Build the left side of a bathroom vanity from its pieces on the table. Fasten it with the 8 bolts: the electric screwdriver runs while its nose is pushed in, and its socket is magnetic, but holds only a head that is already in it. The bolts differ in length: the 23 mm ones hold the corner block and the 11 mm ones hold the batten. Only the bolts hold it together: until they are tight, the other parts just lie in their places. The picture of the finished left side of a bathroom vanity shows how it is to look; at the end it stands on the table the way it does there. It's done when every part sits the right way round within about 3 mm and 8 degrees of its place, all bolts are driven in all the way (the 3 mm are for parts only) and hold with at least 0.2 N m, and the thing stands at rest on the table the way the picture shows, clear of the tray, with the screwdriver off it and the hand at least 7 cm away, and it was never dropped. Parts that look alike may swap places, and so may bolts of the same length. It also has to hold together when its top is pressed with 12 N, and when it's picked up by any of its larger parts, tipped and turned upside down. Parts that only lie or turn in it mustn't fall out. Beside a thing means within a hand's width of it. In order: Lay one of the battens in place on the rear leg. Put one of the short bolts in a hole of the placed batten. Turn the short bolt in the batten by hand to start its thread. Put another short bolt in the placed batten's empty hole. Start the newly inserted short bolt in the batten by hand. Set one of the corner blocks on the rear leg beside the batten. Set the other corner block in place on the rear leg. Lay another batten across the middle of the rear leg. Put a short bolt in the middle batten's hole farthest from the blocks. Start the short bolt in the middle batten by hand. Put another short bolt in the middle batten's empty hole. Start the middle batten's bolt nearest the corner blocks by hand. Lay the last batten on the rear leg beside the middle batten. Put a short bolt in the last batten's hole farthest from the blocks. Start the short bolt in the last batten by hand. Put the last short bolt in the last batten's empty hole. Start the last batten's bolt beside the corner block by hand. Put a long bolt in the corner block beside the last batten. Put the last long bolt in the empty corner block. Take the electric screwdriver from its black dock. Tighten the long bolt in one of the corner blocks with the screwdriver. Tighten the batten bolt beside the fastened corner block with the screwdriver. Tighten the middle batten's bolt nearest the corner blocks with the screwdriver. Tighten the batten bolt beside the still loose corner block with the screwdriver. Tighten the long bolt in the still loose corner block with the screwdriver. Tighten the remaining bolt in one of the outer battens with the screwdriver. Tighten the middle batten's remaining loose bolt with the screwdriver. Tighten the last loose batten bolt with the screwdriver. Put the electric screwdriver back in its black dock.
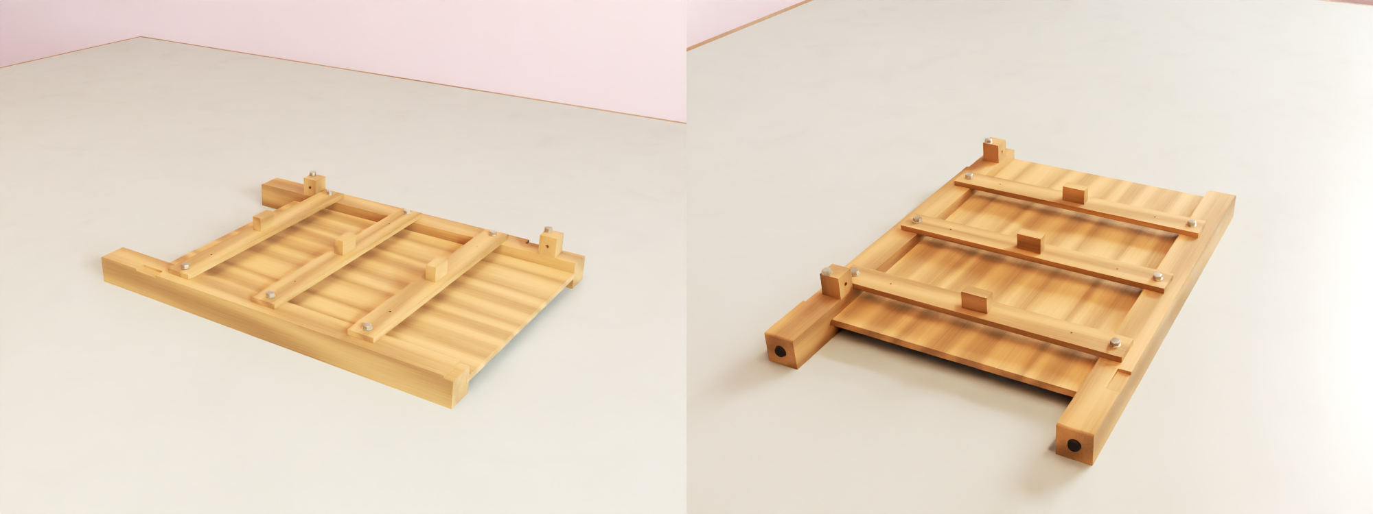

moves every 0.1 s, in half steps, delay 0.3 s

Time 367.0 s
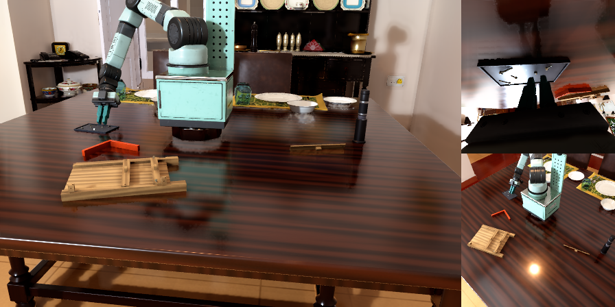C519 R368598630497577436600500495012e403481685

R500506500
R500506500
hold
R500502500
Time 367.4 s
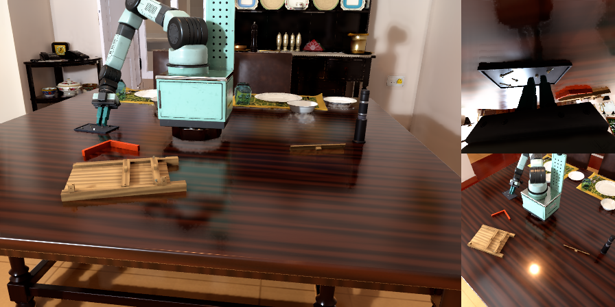C519 R368600630497577436600500495012e403482685

R500502500
hold
R500502500
R500502500
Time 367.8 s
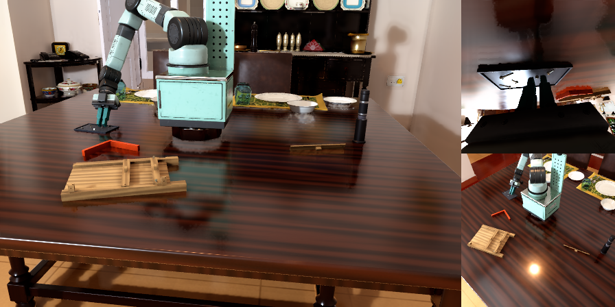C519 R368600630497577436600500495012e403483685

R500502500
R500502500
R500502500
R500500500
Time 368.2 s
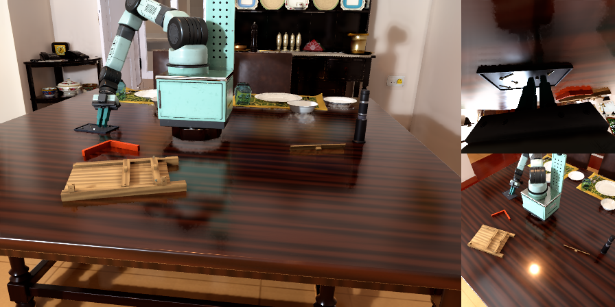C519 R368601630497577436600500495012e403483685

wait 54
R501500498500500500488
hold
hold
hold
hold
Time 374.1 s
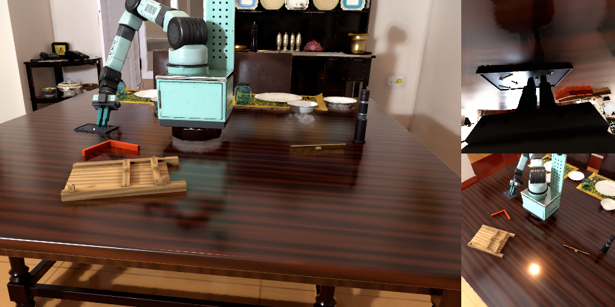C519 R368601630497577436600500495007e403483685

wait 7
R499486497501502498500
R501464491502504494500
R502452468510512478500
R505452438518524459500
R509458415522528452500
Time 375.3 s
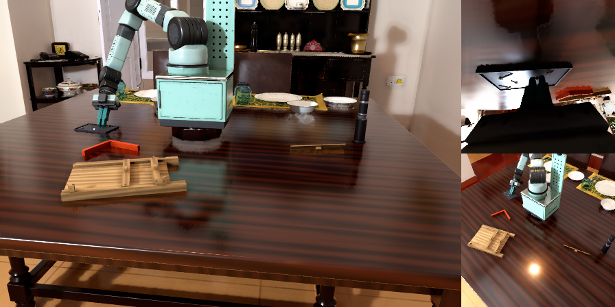C519 R368599629497577437600499494006e403479684

R516468405523528458500
R520476398522526464500
R523484397520524470500
R523488400518522473500
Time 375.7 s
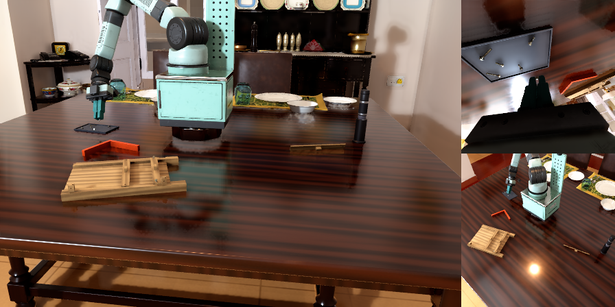C519 R370589616509584447593474475006e391463658

R528486396519522475500
R532486399520522477500
R534486402519522479500
R538488400519522482500
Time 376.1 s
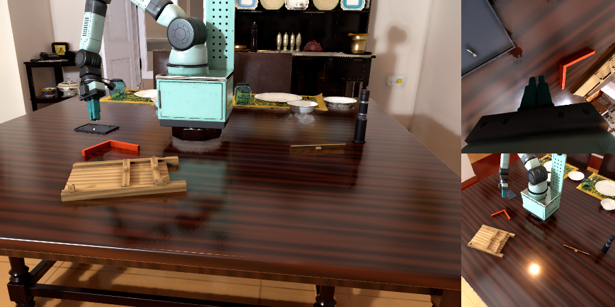C519 R376585591521589459577459452006e385456631

R540490404519522482500
R543492406518522483500
R549494405521524483500
R552498407523524484500
